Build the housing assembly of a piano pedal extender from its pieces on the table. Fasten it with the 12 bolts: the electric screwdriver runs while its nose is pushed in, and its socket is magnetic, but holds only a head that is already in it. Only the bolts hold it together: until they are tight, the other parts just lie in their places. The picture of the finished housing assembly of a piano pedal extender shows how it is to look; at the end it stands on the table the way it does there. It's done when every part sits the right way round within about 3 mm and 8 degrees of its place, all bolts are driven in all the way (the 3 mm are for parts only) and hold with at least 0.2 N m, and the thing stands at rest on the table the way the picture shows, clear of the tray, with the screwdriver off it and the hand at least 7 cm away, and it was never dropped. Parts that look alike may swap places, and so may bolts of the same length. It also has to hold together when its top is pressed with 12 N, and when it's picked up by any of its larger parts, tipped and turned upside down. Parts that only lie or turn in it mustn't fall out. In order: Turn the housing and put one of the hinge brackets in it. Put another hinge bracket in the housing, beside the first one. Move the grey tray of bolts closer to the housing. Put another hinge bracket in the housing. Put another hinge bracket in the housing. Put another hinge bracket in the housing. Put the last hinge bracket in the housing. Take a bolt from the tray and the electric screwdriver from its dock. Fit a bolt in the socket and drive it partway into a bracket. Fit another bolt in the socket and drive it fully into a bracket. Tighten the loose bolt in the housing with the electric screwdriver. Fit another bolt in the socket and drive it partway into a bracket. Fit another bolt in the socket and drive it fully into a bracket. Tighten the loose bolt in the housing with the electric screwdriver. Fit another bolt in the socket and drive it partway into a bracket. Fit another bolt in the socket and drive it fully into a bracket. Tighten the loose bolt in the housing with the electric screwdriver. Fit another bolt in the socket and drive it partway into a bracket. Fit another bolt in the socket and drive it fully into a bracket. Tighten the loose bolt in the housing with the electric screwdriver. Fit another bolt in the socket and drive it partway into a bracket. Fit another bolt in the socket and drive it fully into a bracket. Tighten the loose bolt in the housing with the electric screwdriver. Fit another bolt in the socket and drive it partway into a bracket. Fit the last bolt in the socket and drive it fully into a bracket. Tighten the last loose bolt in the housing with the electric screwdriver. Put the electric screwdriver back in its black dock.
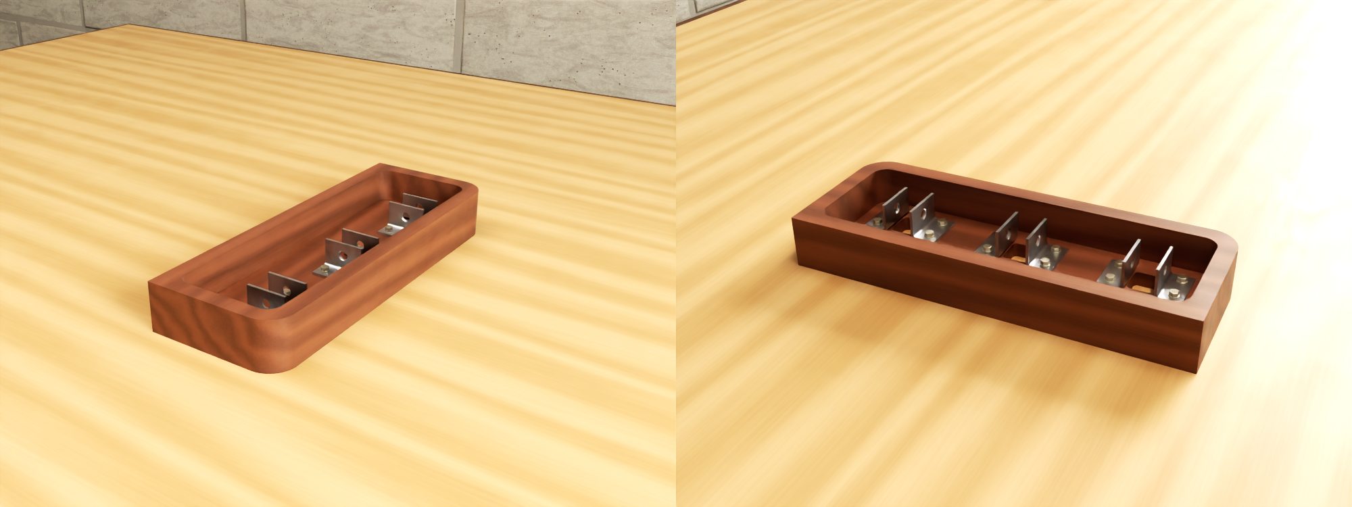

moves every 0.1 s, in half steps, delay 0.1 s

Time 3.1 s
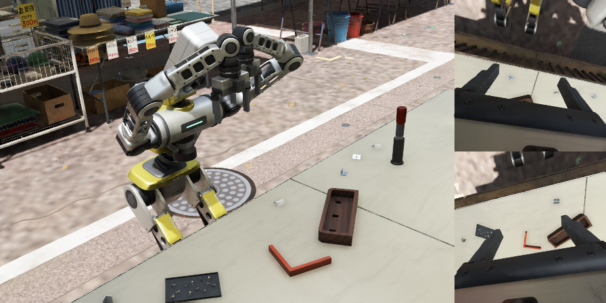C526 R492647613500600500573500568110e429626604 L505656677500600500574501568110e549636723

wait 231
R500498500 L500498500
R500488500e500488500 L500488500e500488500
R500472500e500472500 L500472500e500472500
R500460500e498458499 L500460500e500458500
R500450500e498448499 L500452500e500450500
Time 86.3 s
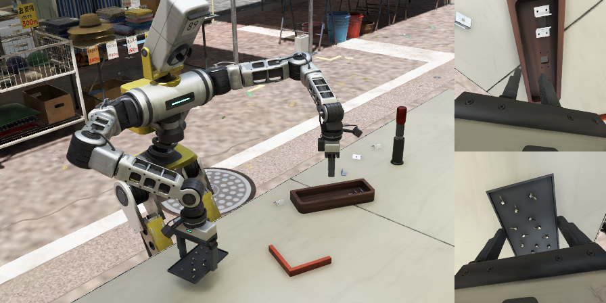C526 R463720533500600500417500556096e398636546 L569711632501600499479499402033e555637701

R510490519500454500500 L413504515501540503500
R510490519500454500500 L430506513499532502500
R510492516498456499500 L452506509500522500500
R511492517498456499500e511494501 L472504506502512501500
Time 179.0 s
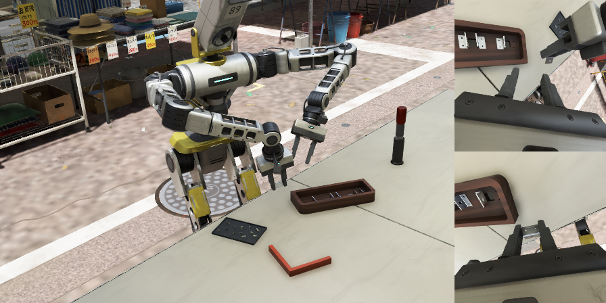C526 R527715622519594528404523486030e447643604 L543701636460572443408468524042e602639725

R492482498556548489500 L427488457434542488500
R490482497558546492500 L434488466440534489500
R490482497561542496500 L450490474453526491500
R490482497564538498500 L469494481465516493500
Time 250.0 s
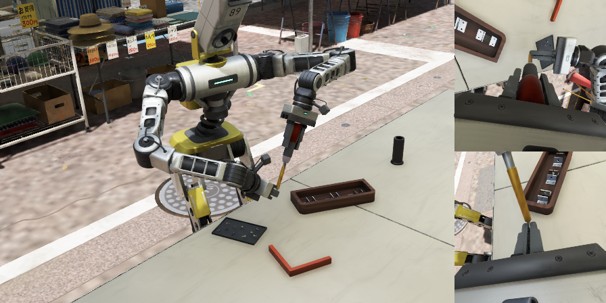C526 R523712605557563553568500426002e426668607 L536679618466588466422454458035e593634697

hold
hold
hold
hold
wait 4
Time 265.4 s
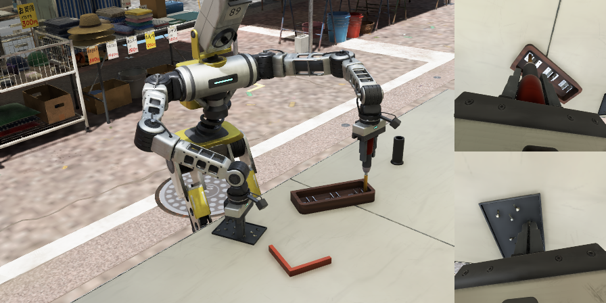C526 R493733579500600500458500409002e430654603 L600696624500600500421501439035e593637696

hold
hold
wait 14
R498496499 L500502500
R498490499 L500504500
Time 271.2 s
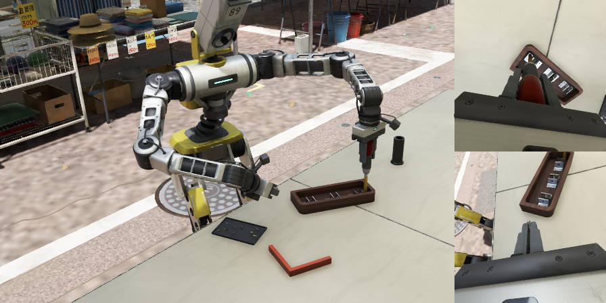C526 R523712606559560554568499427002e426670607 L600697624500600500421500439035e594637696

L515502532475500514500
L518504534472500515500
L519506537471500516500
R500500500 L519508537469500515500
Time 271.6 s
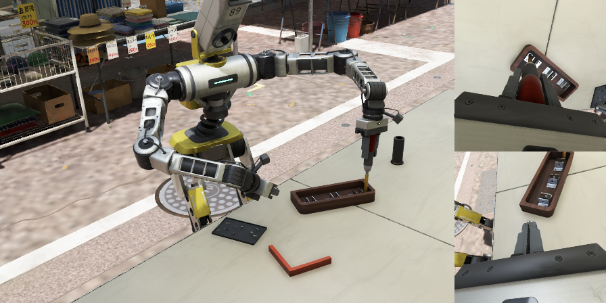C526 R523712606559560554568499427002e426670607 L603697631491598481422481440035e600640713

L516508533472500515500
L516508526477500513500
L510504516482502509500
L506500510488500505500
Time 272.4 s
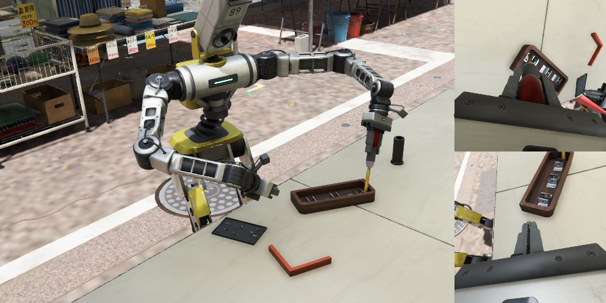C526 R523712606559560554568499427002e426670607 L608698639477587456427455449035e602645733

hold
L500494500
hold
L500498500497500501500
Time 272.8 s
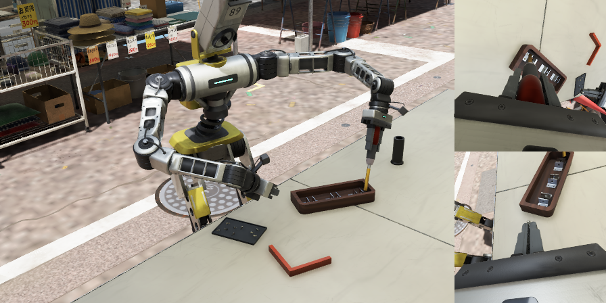C526 R523712606559560554568499427002e426670607 L608696639477587456427455449035e602644733

hold
hold
L500498500
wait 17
L498496499503500499500
L497494496507496499500
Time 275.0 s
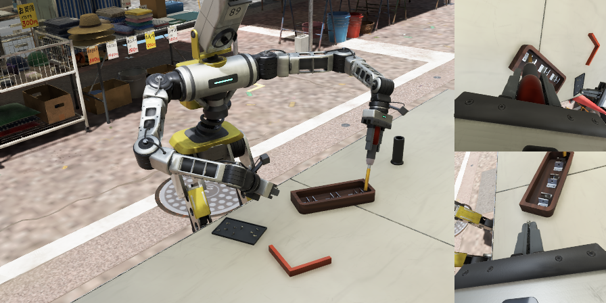C526 R523712606559560554568499427002e426670607 L608696639477586455427454449035e602645734

L493494492514492496500
L487492486523488494500
L482488479529486493500e498474440
L481488476532482490500
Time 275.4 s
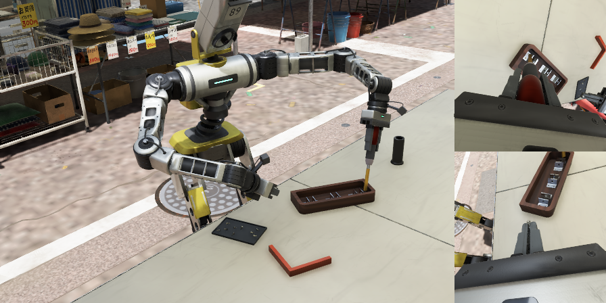C526 R523712606559560554568499427002e426670607 L606695637482591464429462441035e602643728

L483490477532482487500
L481492476532482487500
L481496476529482488500
L484498478526484489500
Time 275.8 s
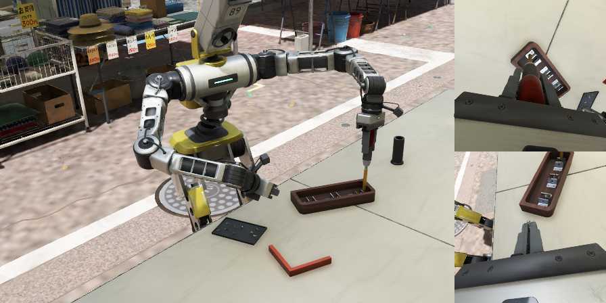C526 R523712606559560554568499427002e426670607 L602694632493599486436485425035e599637712

L490502485518490491500
L493504492509496496500
L496502498503498499500
hold
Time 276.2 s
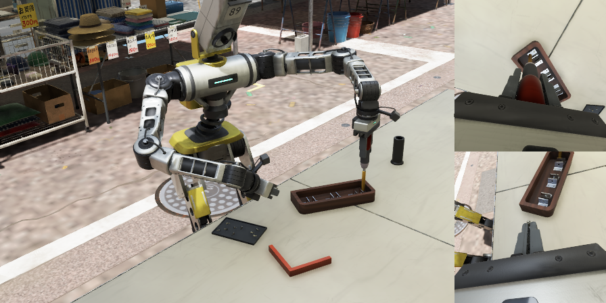C526 R523712606559560554568499427002e426670607 L599694629500600500442500419035e596636701

hold
hold
L500500500
hold
L500498500
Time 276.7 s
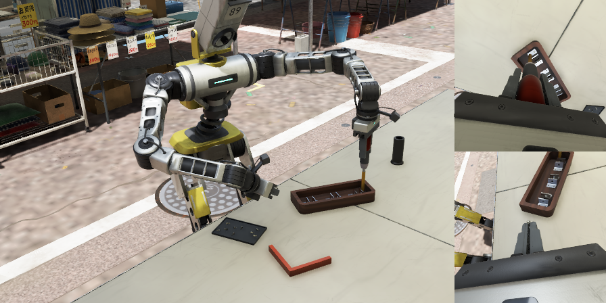C526 R523712606559560554568499427002e426670607 L599695629500600500442500419035e596636701

hold
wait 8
L499502502
L499506502
L501510503
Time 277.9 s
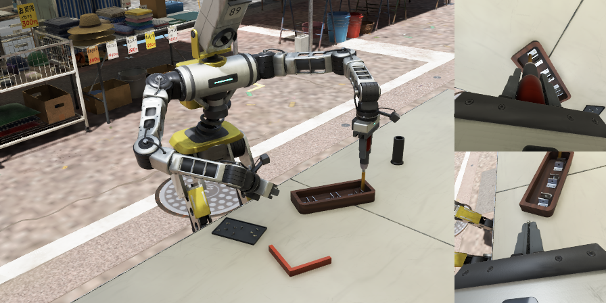C526 R523712606559560554568499427002e426670607 L599695629500600500442500419035e596636701

L502508501
hold
hold
hold
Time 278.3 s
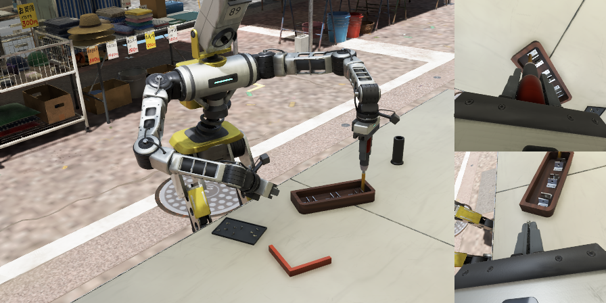C526 R523712606559560554568499427002e426670607 L599696629500600500442500419035e596637701

hold
hold
hold
hold
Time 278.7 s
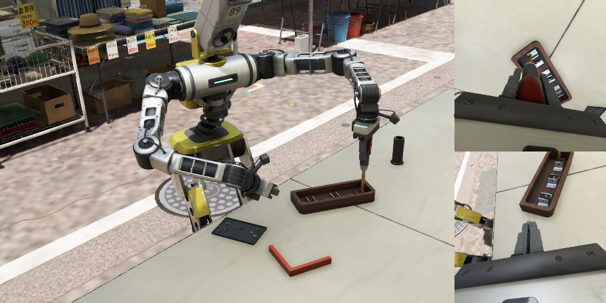C526 R523712606559560554568499427002e426670607 L599696629500600500442500419035e596637701

hold
hold
hold
hold
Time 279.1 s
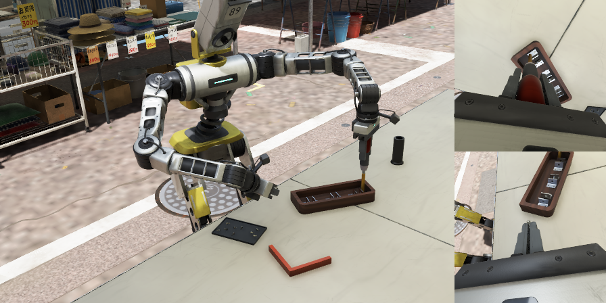C526 R523712606559560554568499427002e426670607 L599696629500600500442500419035e596637701

hold
hold
hold
hold
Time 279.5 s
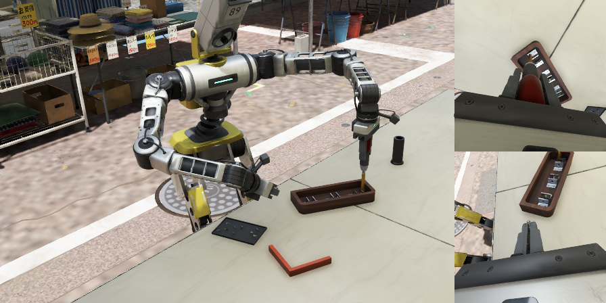C526 R523712606559560554568499427002e426670607 L599696629500600500442500419035e596637701

L500502500
L500504500
L500508500
L500512500
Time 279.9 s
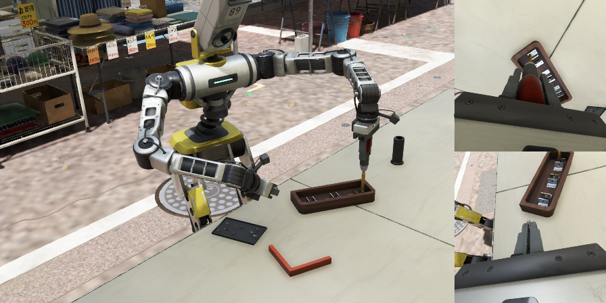C526 R523712606559560554568499427002e426670607 L599697629500600500442500418035e596637701

L500512500
L500512500
hold
hold
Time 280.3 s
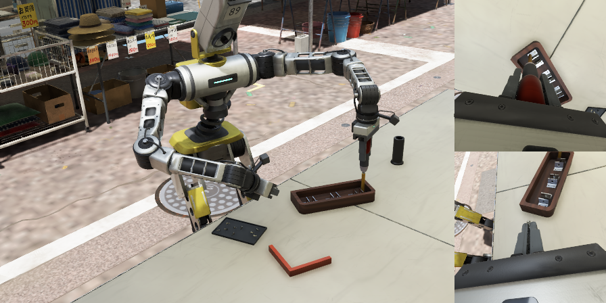C526 R523712606559560554568499427002e426670607 L599697629500600500442500418035e596637701

hold
hold
hold
hold
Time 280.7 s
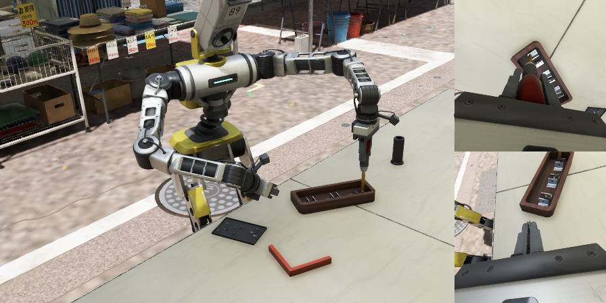C526 R523712606559560554568499427002e426670607 L599697629500600500442500418035e596637701

hold
hold
hold
hold
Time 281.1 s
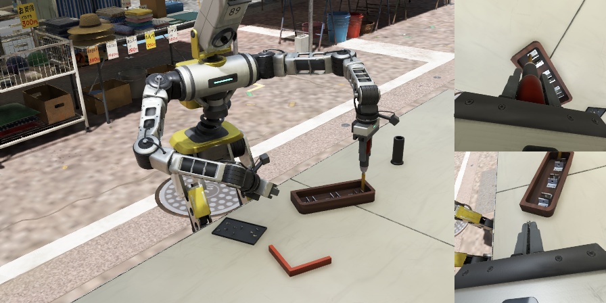C526 R523712606559560554568499427002e426670607 L599697629500600500442500418035e596637701

hold
hold
hold
hold
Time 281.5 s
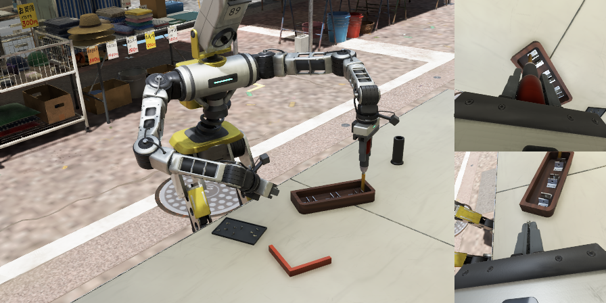C526 R523712606559560554568499427002e426670607 L599697629500600500443500418035e596637701

hold
L499504502
L502500505496500503500
L509498518487500507500
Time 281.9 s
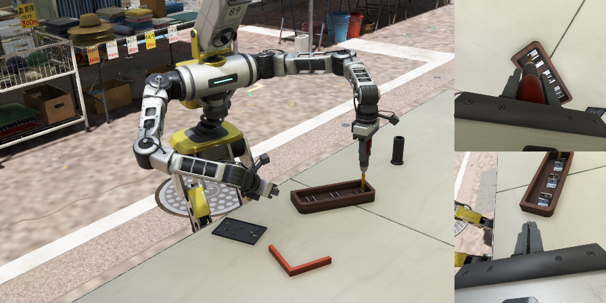C526 R523712606559560554568499427002e426670607 L599697629500600498442499418035e596637702

L515498528478500511500
L518504534472500515500
L520506535471500516500
L519510537469500515500
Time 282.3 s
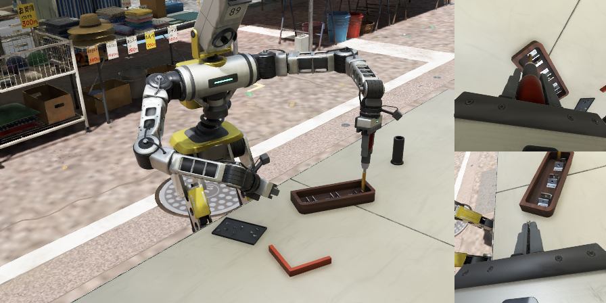C526 R523712606559560554568499427002e426670607 L603698636489597478444475421035e601641720

L515512535472500515500
L514512530475500514500
L512510524481500510500
L508504515487500507500
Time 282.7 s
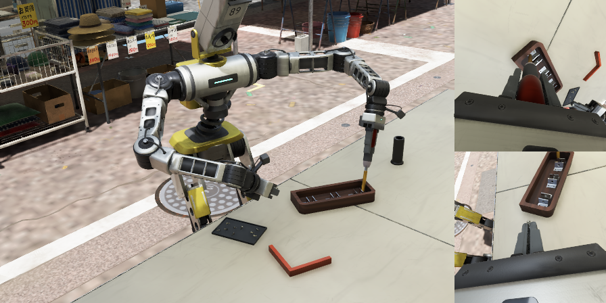C526 R523712606559560554568499427002e426670607 L606700643479588458448454428035e601644736

L504496509494500503500
L501486503
L499482502
L500482500
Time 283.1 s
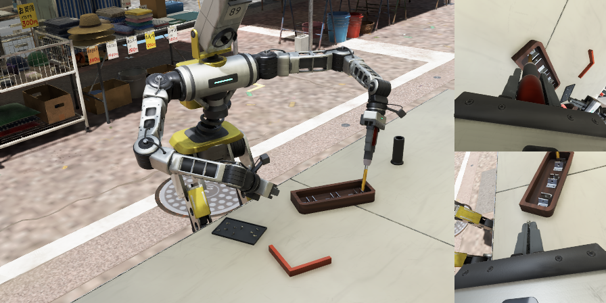C526 R523712606559560554568499427002e426670607 L607699644477587456448451430035e601645738

L501486498
hold
L500496500
hold
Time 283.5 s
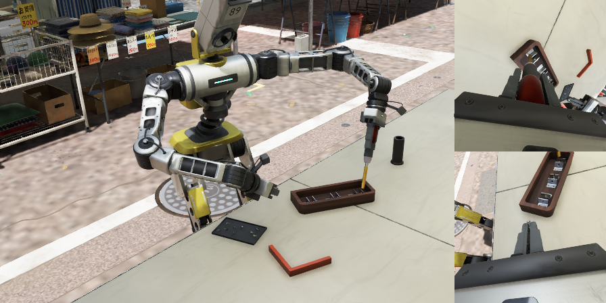C526 R523712606559560554568499427002e426670607 L607697644477587456448451430035e601644738

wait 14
L501492503
L501484503
L496472503
L486464502499502502500
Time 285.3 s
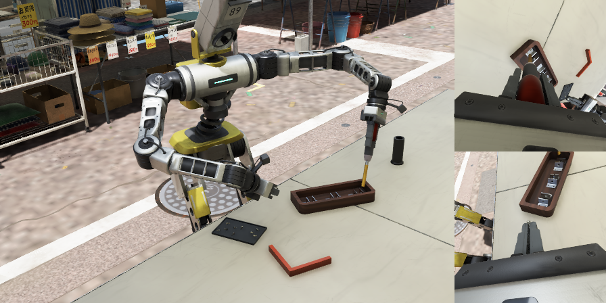C526 R523712606559560554568499427002e426670607 L607695644477587456449451430035e601644738

L467458494
L447456486502502501500
L428458478502504501500
L418458471501504503500e503482472
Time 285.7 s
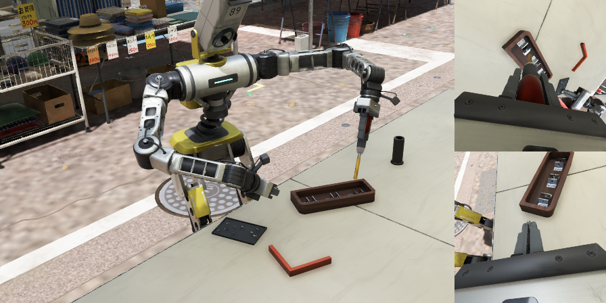C526 R523712606559560554568499427002e426670607 L598686642476587457448451430035e601642738

L414462471503502504500
L409466470503502504500
L408472470503504504500e499484454
L404472468503504504500
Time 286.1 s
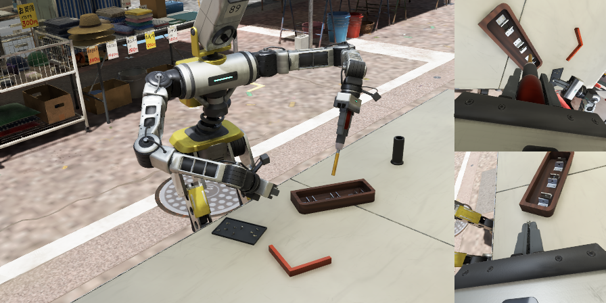C526 R523712606559560554568499427002e426669608 L579678636473587459447451430035e602639731

L402478467504504502500
L403484465502504501500
L403490465501504503500e487480434
L405492466503504504500
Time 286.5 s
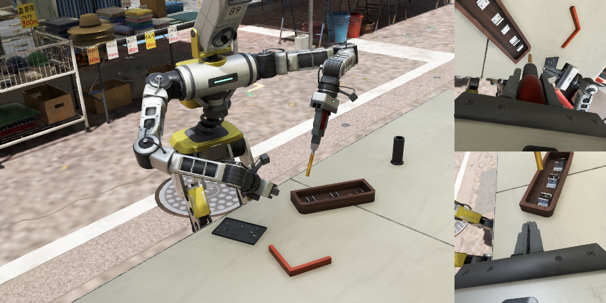C526 R523712606559560554568499427002e426669607 L557674628471588462446452431035e600635718

L412496470503504504500
L424500473
L442506481501502503500
L460510486
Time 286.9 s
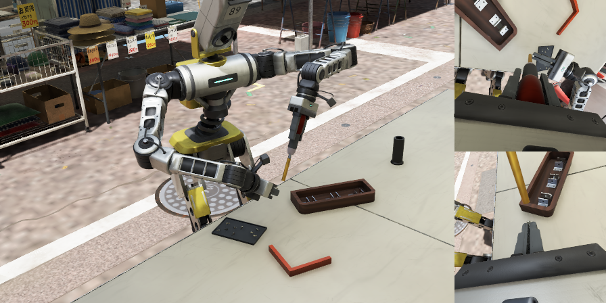C526 R523712606559560554568499427002e426670607 L538674622468588464445452431035e596632703

L481510490
L494508495
hold
hold
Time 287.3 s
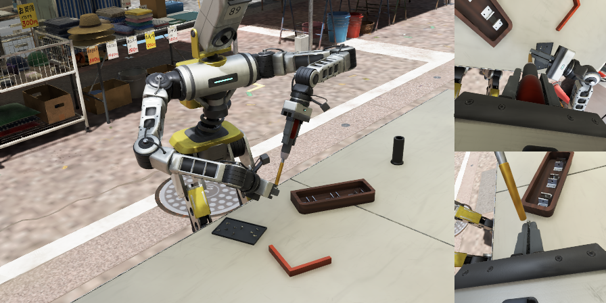C526 R523712606559560554568499427002e426670607 L535677620468588465445452431035e594632698

L500498500
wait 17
L504502497
L506506492
L505504494
R500498500
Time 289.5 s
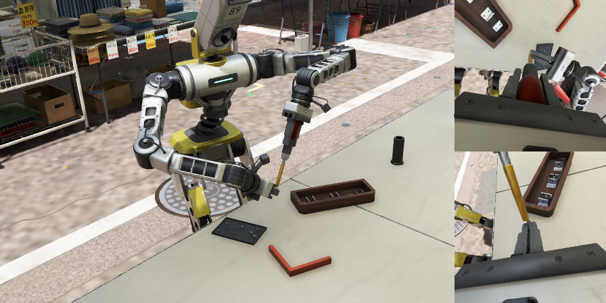C526 R523712606559560554568499427002e426670607 L536678619468588465445452431035e594633698

L498502499
L496506498
hold
L498502499
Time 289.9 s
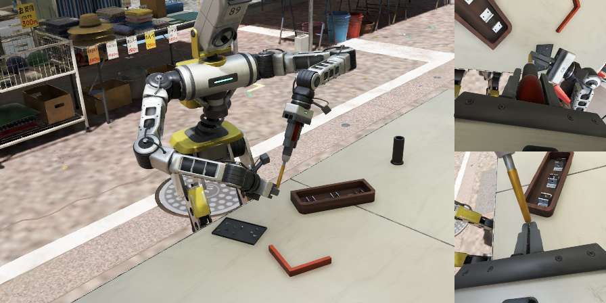C526 R523712606559560554568499427002e426669607 L535679619468588465445452431035e594633698

hold
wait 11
L500502500501496503500
L498502499503486506500
L498502499505484507500e498492499
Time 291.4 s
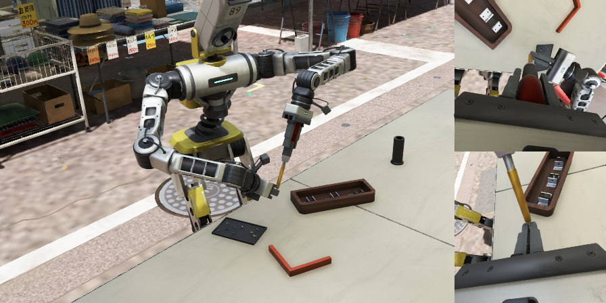C526 R523712606559561554568499427002e426669607 L535679619468588465446452431035e594633698

L498500499498502499500
L498500499493520492500
L498502499490528488500
L498502499489526490500
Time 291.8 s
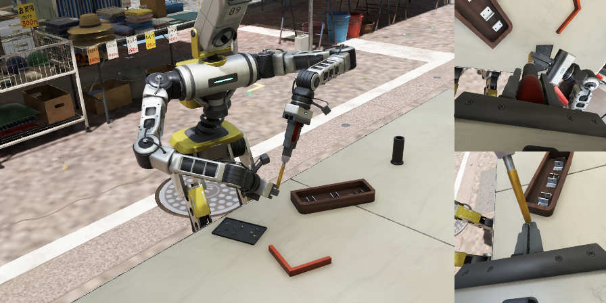C526 R523712606559561554568499427002e426669607 L535679619468588465445452431035e594632698

L500502500494516495500
hold
hold
hold
